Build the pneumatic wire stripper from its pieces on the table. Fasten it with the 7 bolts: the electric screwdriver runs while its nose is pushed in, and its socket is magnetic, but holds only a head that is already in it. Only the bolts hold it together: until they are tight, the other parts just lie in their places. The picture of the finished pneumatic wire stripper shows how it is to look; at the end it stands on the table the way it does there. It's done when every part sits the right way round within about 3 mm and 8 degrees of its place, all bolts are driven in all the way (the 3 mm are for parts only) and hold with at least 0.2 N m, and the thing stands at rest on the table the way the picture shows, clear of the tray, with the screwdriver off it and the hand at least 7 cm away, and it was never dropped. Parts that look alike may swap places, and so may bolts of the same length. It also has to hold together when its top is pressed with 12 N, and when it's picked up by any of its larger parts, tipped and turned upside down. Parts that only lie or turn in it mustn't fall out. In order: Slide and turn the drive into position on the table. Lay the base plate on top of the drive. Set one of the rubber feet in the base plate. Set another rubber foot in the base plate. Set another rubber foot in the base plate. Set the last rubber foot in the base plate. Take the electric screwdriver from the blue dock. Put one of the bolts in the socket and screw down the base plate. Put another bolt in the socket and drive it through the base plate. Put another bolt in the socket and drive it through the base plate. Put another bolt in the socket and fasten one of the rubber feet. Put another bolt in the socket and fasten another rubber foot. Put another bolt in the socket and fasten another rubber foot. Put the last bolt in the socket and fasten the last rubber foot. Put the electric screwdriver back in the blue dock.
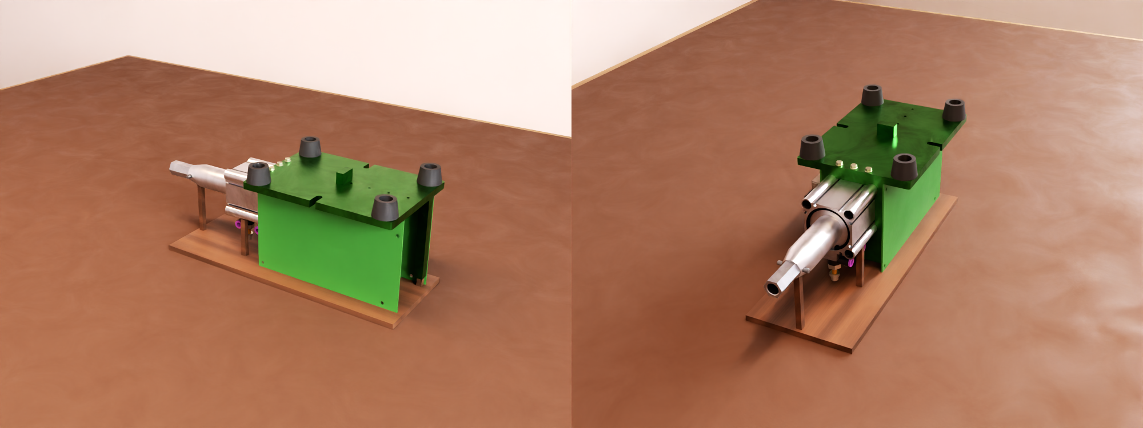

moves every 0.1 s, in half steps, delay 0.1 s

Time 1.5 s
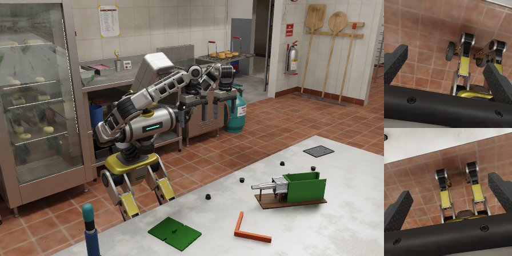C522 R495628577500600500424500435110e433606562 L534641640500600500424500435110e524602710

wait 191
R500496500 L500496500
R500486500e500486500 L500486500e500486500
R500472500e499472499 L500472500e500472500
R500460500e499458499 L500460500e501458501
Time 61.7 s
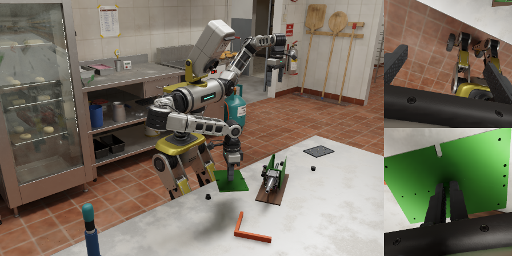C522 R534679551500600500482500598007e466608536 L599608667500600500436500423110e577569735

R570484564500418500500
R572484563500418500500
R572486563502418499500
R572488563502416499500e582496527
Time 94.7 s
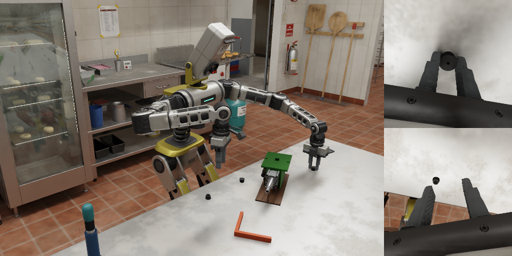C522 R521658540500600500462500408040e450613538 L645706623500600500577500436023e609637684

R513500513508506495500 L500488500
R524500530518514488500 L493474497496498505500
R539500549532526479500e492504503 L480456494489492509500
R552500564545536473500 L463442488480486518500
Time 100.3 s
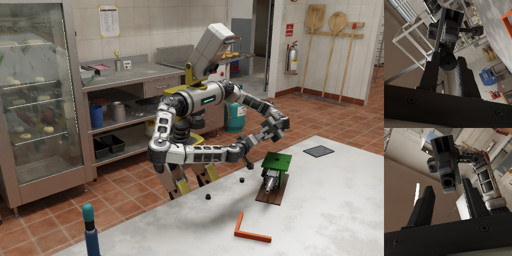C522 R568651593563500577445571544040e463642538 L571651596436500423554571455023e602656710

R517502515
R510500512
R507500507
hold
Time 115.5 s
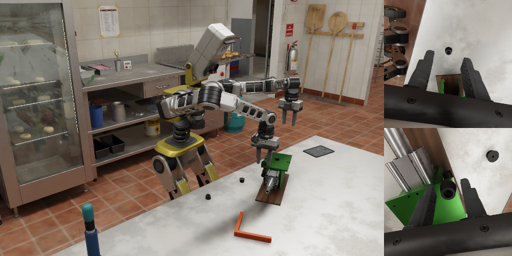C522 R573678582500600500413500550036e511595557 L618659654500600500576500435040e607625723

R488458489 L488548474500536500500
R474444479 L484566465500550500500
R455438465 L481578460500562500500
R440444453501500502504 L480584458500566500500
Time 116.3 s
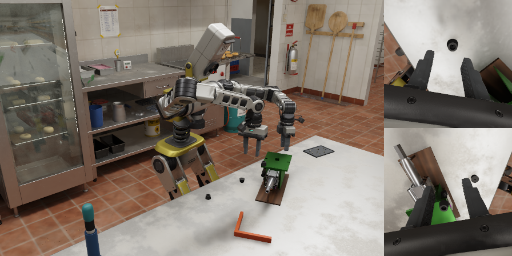C522 R554659566500600501413500550040e489586549 L611688640500600500506500400040e609635712

R415478432 L494534487498534501500
R413482430 L497518492498520501500
R415490432e401540484 L499506498500508500500
R420498436
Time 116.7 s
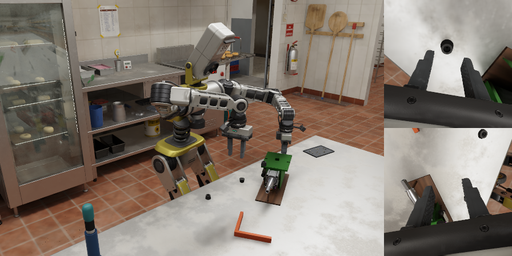C522 R535654551500600501413500550040e467588543 L610694637500600500483499401040e609637710

R432508444e427548491
R450514456
R467518471
R483512485
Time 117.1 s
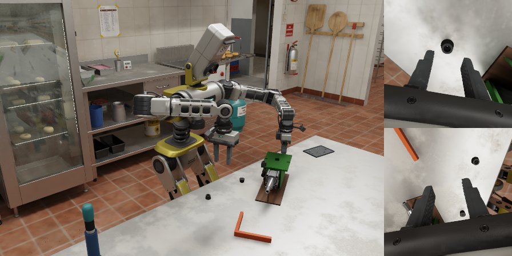C522 R522656541500600501413500550040e451598541 L610694637500600500483500401040e609638710

R494506494
hold
hold
hold
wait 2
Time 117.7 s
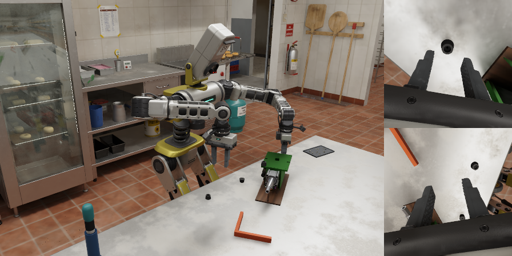C522 R521658539499600501413499550040e449600541 L610694637500600500483500401040e609638710

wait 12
L500506500
L500514500
L500528500
L500540500
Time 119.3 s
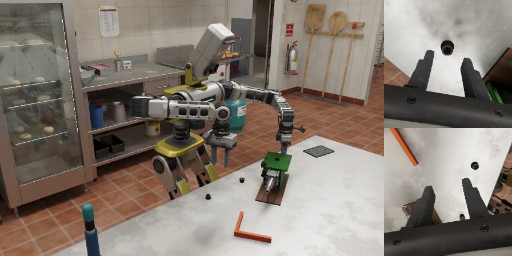C522 R521658539499600501413499550040e449599541 L610696637500600500483500401040e609638710

L498544501
L498540501
L498532501
L498522501
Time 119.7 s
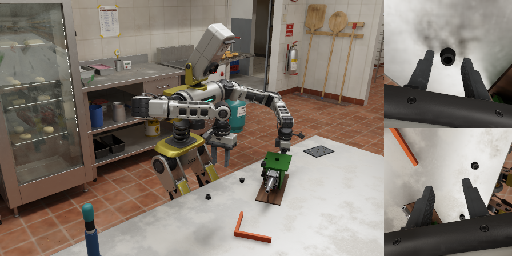C522 R521658539499600501413499550040e449599541 L610705638500600500483500401040e608642709

L500512500
hold
L499500498
L499500498500500500460
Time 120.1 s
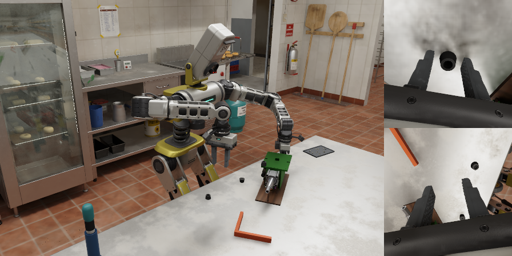C522 R521658539499600501413499550040e449599541 L610707638500600500483500401040e608643709

L500500500
hold
hold
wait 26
L500494500
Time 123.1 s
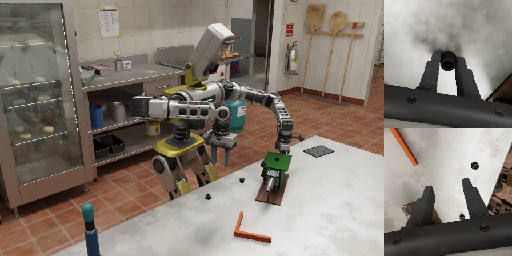C522 R521658539499600501413499550040e449599541 L610707638500600500483500401022e608643709

L500486500
L501468497
L500446493
L498428482
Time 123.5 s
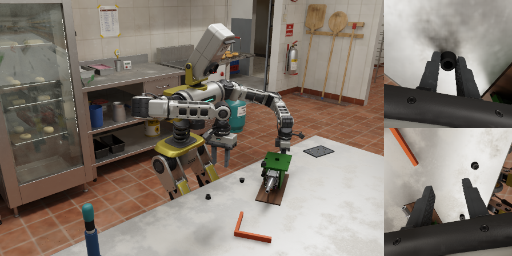C522 R521658539499600501413499550040e449599541 L610702637500600500483500401022e608642709

L494418468e512468471
L490418452
L488422434
L483434420
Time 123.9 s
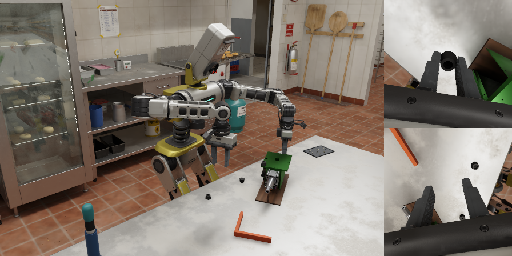C522 R521657539499600500413499550040e449599541 L608685629500600500483500401022e610636703

L479446413
L477458407
L476466401
L475474397
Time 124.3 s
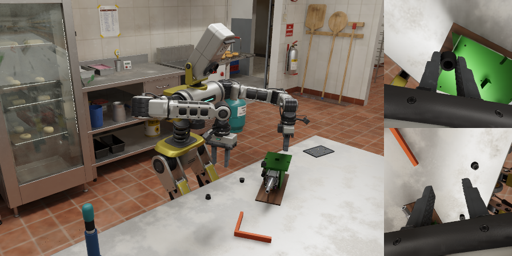C522 R521658539499600500413499550040e449599541 L604674610499600500483500401022e610631683

L476480394
L477490396
L479498402
L481506417
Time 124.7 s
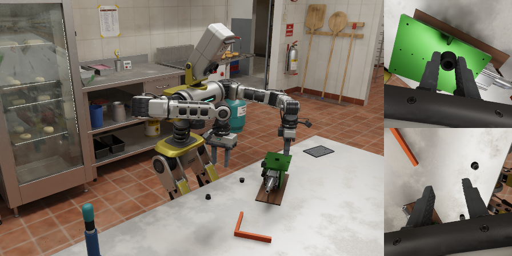C522 R521658539499600500413499550040e449599541 L598670588499600501483501401022e603627661

L485512433
L491514453
L495512474
L498508487
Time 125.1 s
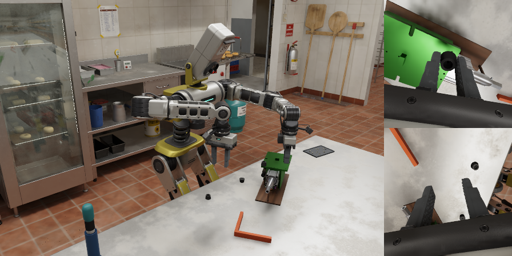C522 R521658539499600500413499550040e449599541 L595672575500600500483500401022e594626647

hold
hold
hold
hold
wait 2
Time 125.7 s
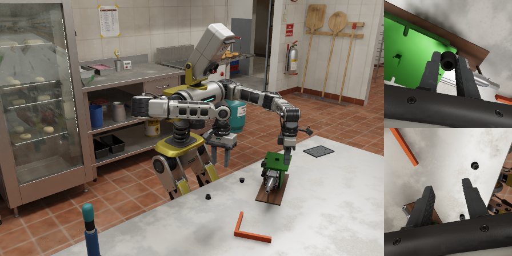C522 R521658539499600501413499550040e449599541 L595673574500600500483500401022e593626646

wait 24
L500504500
L498508501
L498516501
L498522501
L498522501
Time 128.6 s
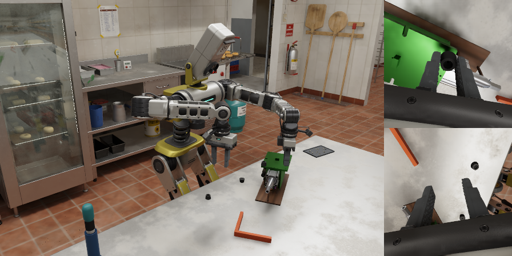C522 R521658539499600501413499550040e449599541 L595675574500600500483500401022e593627646

L500518500
L500514500
L500510500
hold
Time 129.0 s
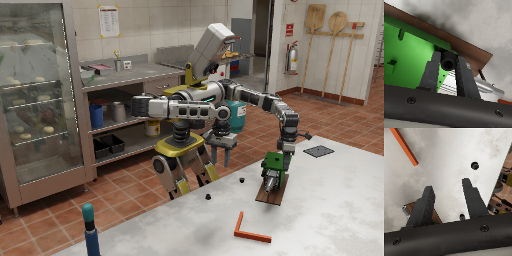C522 R521658539499600501413499550040e449599541 L595679574500600500483500401022e593629646

L500502500500500500514
hold
hold
hold
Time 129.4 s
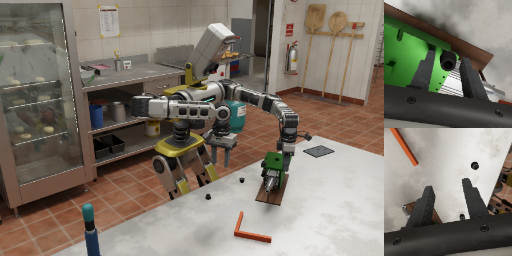C522 R521658539499600501413499550040e449599541 L595680574500600500483500401036e593629646

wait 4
Le504486502
hold
hold
hold
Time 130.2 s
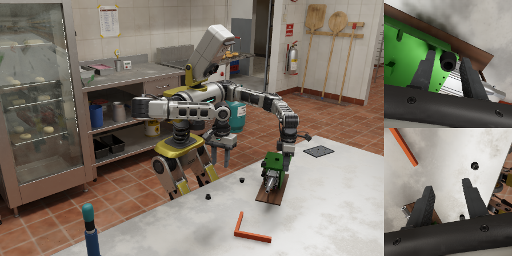C522 R521658539499600501413499550040e449601541 L595680574500600500483500401036e593628646

hold
hold
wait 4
R502502503 L500498500
R508506512 L500490500
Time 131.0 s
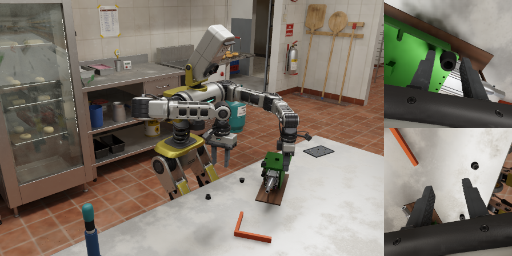C522 R521658539499600501413499550040e449600541 L595680574500600500483500401036e593628646

R516514528499502498500 L502478506
R525522546500504500500 L504464517
R531530561500504500500 L511456536
R535536572500506500500 L519454555
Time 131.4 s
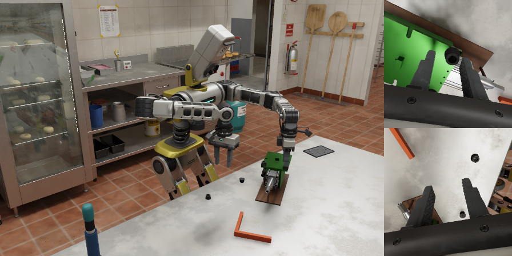C522 R525661547499600500414499551040e453600541 L595674576500600500483500401036e595625648

R540542579500506500500e564484499 L525460575500500500504
R544542579500506500500 L526468588
R547542579502506499500 L526478595
R546544577502508499500 L524482599
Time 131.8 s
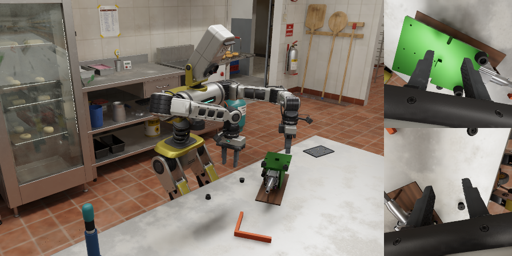C522 R534670563499600500417499555040e466597540 L601666593500600499483499401040e604622662

R545546576e589494516 L525484601
R546546577499506498500 L525486601
R543550577500508500500 L527488600
R538552573502508499500 L528488597
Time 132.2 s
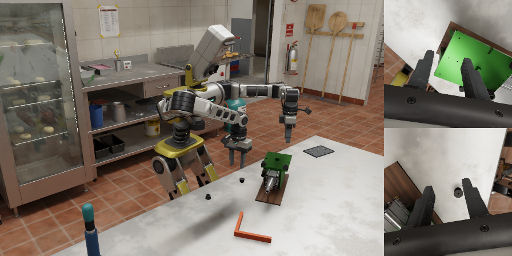C522 R544680580499600500420500559040e486596544 L606662614500600499483499401040e611622683

R533552565502506499500 L527490597
R527546552501504497500 L527492600
R520538535499504498500 L528492597
R511526517500504500500 L526490591
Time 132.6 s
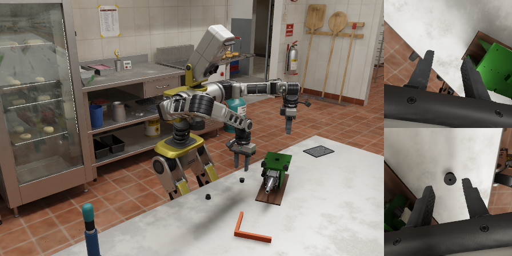C522 R550691593500600500422500563040e503601549 L612660636500600499483499401040e611623703

R504516507 L524490580
L518492567
L511494550
R500500500 L508496531
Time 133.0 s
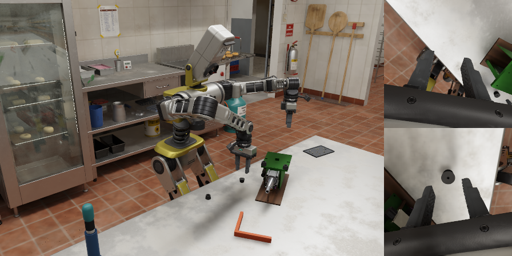C522 R551694594500600500423500564040e507603551 L617658652500600499483499401040e608623720

L505498516
hold
hold
L500500500
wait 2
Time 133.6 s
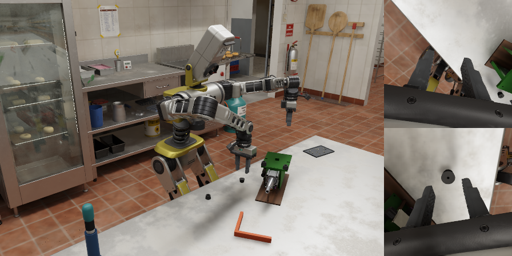C522 R551694594500600500423500564040e507603551 L617658655500600500483500401040e606623724

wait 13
R500508500
R501518502
R501532502
R501542502e516518506
R501544502
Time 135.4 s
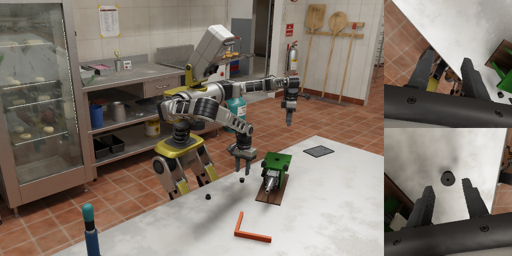C522 R552697595500600500423500564040e508605551 L617658655500600500483500401040e606623724

R502536499
R502526499
R502518499
hold
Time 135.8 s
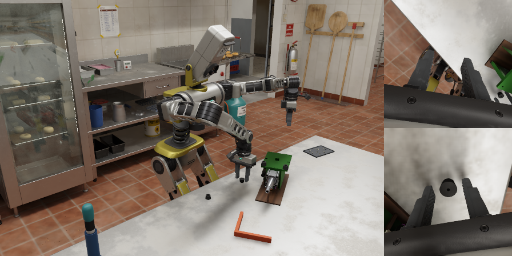C522 R552705595500600500423500564040e511609552 L617658655500600500483500401040e606623724

R500502500
R500500500500500500460
hold
hold
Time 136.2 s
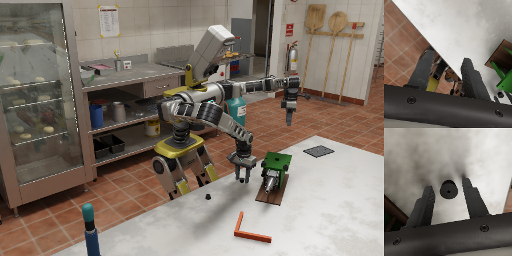C522 R552706594500600500423500564035e511610552 L617658655500600500483500401040e606623724

hold
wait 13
R500498500 L498500497498500501500
R500490500502500499500 L490500485493498507500
R501476502504502495500 L476500468482496516500
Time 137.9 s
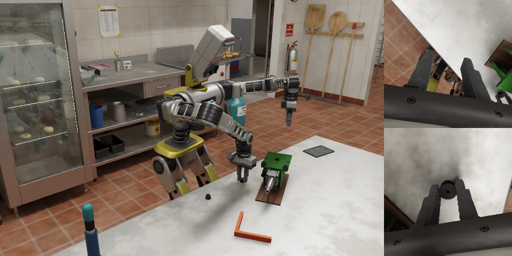C522 R552706594500600500423500564023e511610552 L617658655500600499483499401040e606623724

R506458501512508490500 L454498441466494529500
R513440501527516482500 L435496418454490540500e497510507
R518426498543524474500 L423494405448488548500
R522416497557532467500 L420492397445488555500
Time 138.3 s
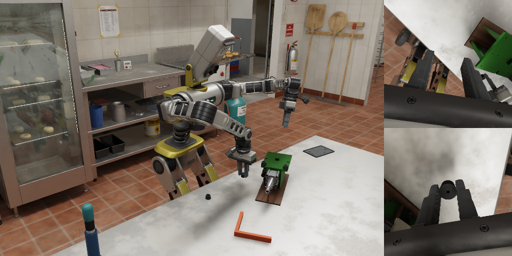C522 R553698595507599510427499568023e503607547 L608658643481595477490475404040e606625724

R527412497565534464500 L420488397443490559500
R531412496569532467500 L423484397443490559500
R531412496574530471500 L425482401443490559500
R531410496578526473500 L426480405444492561500e496564476
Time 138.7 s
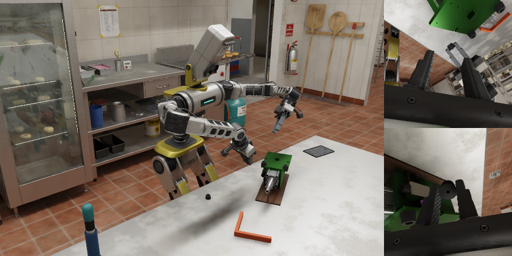C522 R559679594537581546443480579023e477614537 L591655621450564441516440421040e606633723

R535410499579522475500 L435480416449496557500
R536414500578518477500 L448484431455496551500
R533426507575514480500 L466490455466496536500
R528442510569510481500 L482494476479498523500
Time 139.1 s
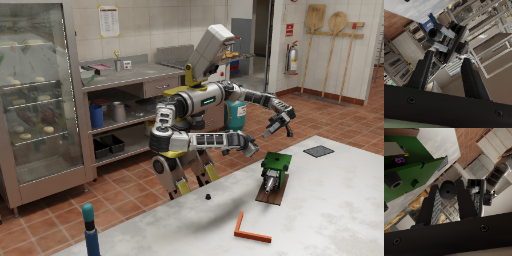C522 R566660594558537573449447568023e465631536 L578651603436514424547429447040e604648717

R521462510552506488500 L493496490490500511500
R514480507533502493500
R507490507517500496500
hold
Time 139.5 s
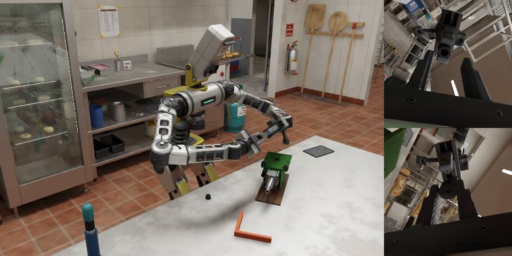C522 R570651595564502577446430547023e465645539 L575650600436500423555430454040e602655714

hold
hold
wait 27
L496500498
L491502494
